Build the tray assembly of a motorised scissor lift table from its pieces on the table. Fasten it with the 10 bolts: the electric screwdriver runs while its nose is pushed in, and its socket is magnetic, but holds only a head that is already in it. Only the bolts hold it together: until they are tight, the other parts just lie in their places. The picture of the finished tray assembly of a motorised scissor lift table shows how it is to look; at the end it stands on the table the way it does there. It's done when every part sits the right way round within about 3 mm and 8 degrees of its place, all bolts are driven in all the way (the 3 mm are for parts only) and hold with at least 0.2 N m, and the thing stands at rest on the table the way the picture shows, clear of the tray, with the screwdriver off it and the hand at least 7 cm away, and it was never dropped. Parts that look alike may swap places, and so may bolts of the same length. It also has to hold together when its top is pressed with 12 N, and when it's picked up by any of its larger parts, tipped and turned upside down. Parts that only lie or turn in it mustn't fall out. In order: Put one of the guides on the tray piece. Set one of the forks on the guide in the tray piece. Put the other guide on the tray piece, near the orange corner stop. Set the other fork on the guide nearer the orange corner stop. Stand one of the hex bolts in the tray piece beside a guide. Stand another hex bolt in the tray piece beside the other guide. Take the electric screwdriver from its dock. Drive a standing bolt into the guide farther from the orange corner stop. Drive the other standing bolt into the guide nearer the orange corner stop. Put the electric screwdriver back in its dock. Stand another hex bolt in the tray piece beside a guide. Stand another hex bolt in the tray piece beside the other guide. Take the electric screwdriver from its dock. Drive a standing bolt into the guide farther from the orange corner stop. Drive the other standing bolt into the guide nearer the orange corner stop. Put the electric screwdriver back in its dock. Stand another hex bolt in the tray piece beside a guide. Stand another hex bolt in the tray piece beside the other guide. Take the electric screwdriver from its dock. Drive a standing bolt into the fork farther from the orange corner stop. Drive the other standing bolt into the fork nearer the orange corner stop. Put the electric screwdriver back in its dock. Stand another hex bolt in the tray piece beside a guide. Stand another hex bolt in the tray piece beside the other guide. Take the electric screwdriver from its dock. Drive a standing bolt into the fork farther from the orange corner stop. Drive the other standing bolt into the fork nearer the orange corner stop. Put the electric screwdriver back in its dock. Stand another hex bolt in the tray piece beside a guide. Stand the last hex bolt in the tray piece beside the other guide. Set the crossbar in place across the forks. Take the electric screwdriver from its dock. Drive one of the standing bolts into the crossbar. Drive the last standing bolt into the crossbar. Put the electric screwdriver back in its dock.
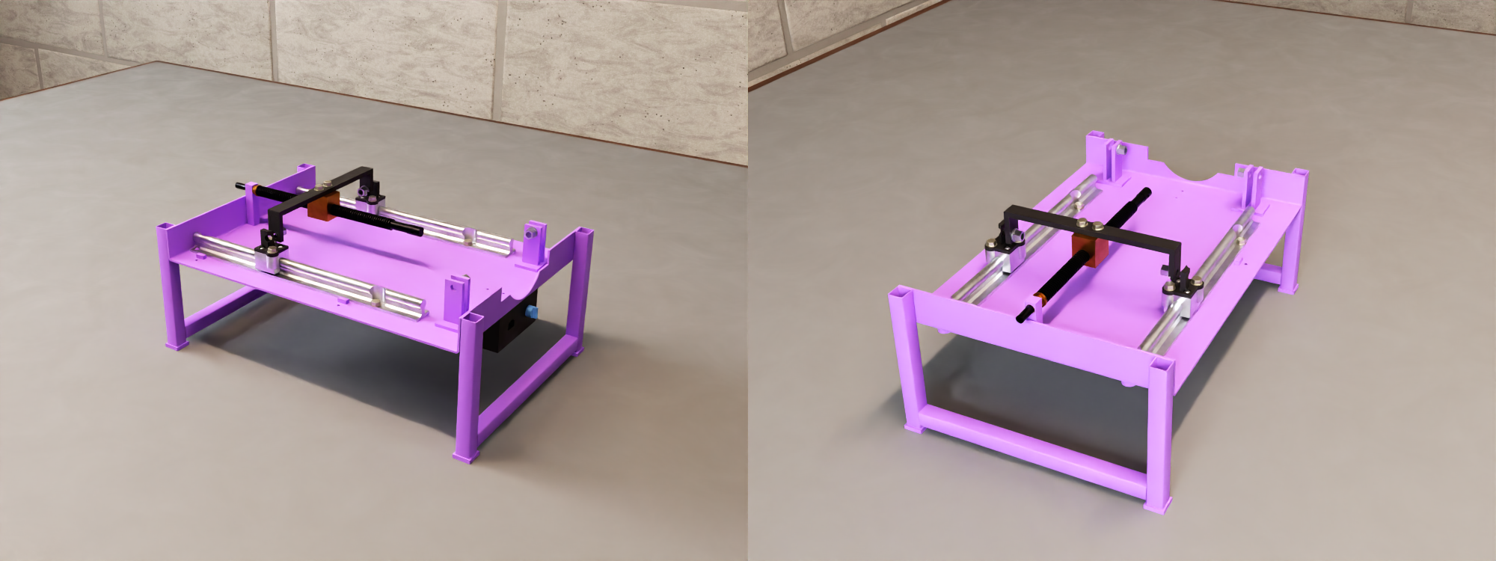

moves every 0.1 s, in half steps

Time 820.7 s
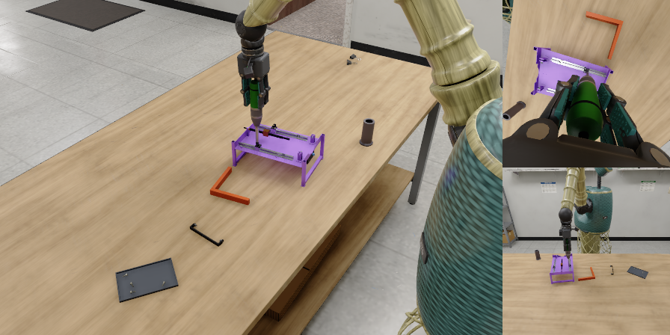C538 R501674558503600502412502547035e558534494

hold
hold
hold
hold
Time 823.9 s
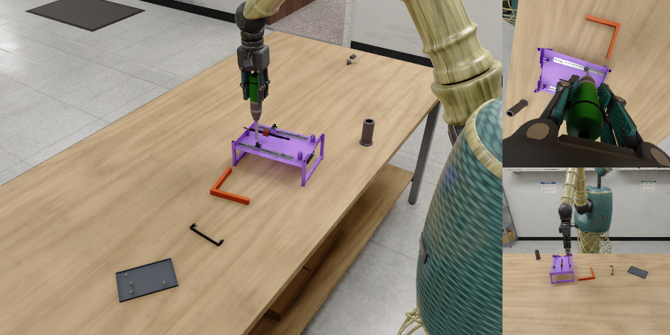C538 R501667558503600502412502547035e562531491

R513456504
R525458509
R539462512e533482491
R556472515
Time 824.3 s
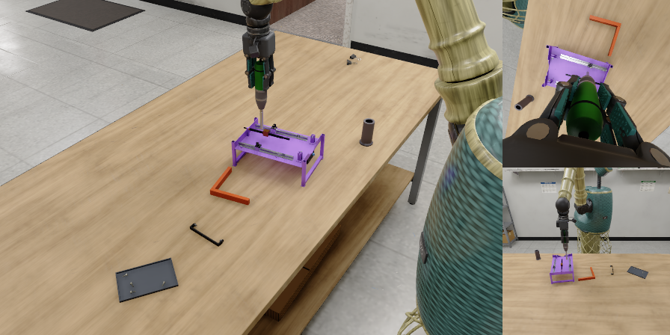C538 R506659560503600502412502547035e569527489

R566480520
R577488528
R586494531e548486512
R591496532
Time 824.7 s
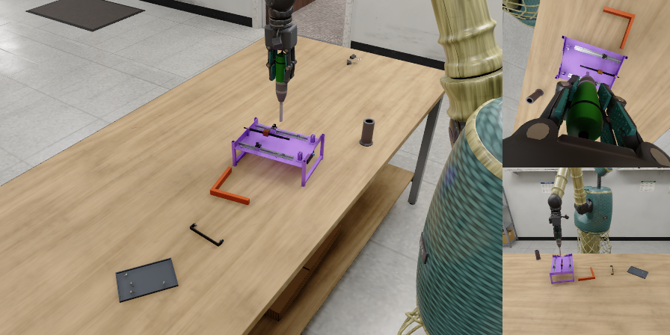C538 R521657565503600502412502547035e580524492

R594496529e534488501
R591496529e502492479
R588494531e479496470
R587498533e469502474
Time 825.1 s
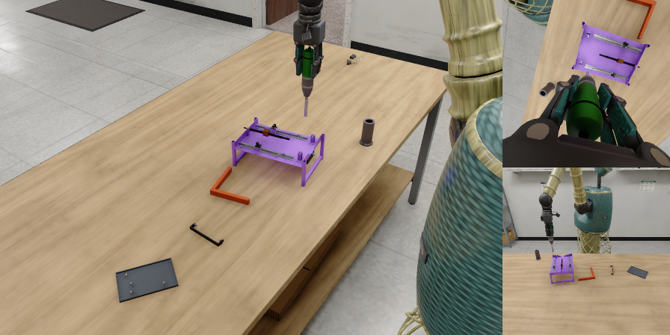C538 R544657573502600501412501547035e583522490

R590500536e486502491
R590502536e496504504
R590502533e504502510
R593502530
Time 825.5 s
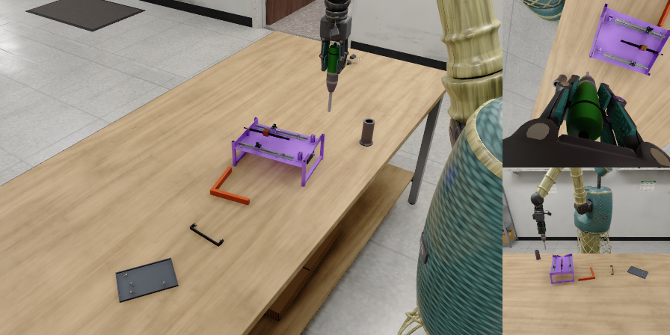C538 R561657580502600501412501547035e583522490

R593500527e541496525
R593502527
R586506523
R573510518e535502525
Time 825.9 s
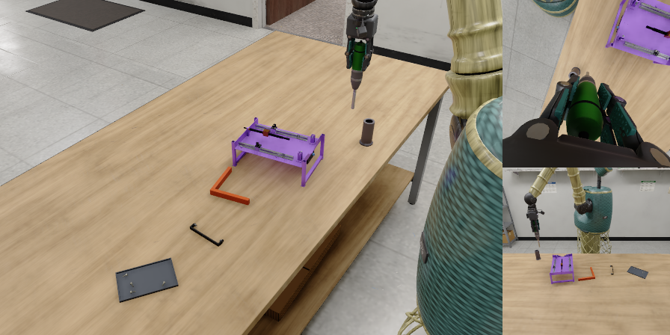C538 R584659586503600502412502547035e594521496

R562514515
R548522512
R537528509
R525536506
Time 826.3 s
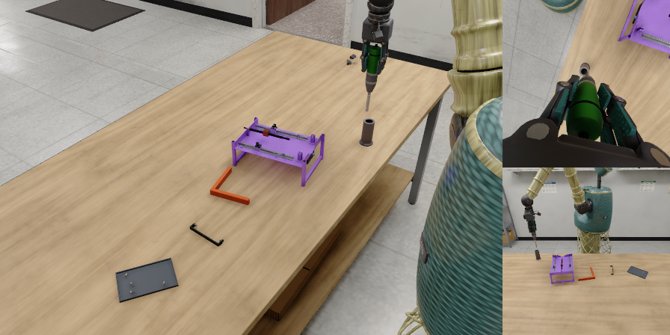C538 R596664589503600502412502547035e600523503

R515540505
R510544502e495518532
R504546499
R500548500
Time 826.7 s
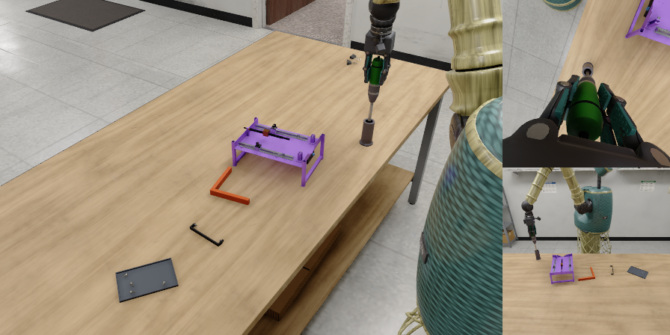C538 R598675590503600502412502547035e600527510

R497546503
R499546499
R497544494
R499538493e491518525
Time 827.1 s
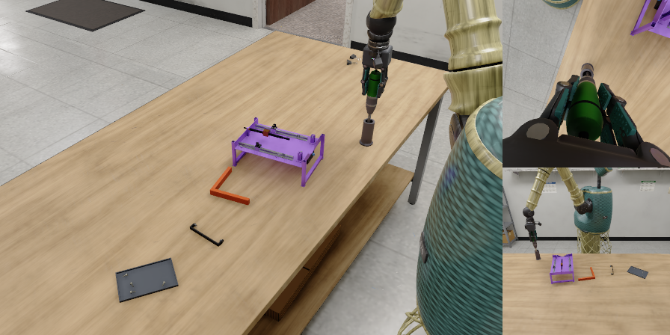C538 R598685591503600502412502547035e599532519

R503530494
R503524494
R503518497
R501510499
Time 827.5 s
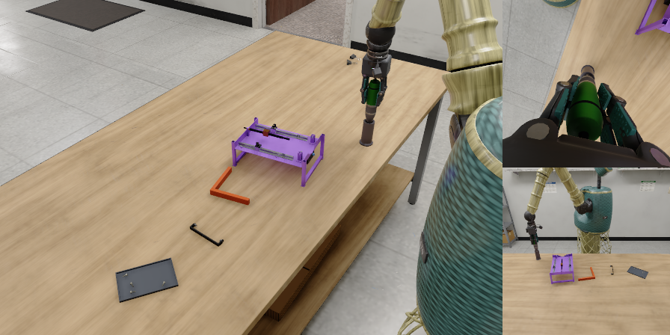C538 R598693590503600502412502547035e598535523

R499502499
hold
hold
hold
R499496499
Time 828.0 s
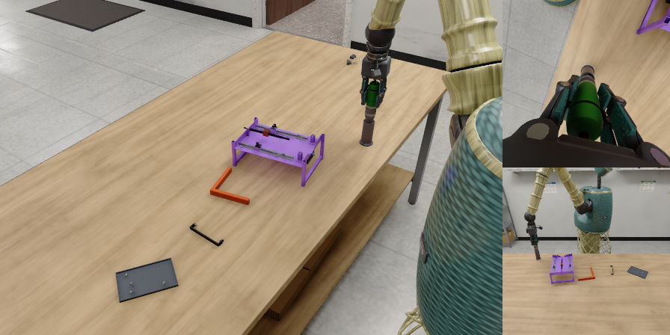C538 R598694590503600502412502547035e598535524

hold
hold
hold
hold
R500500500
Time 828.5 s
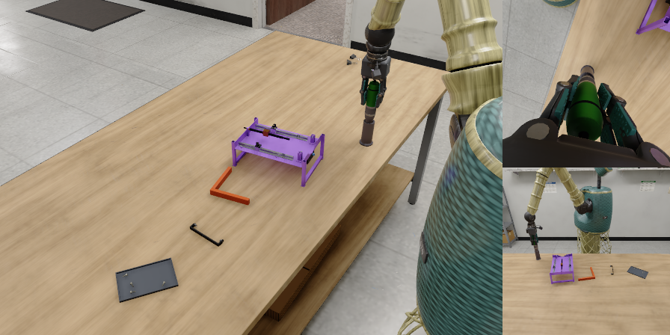C538 R598694590503600502412502547035e598535524

R500504500
R501506499
R501508499
R499496499500500500500
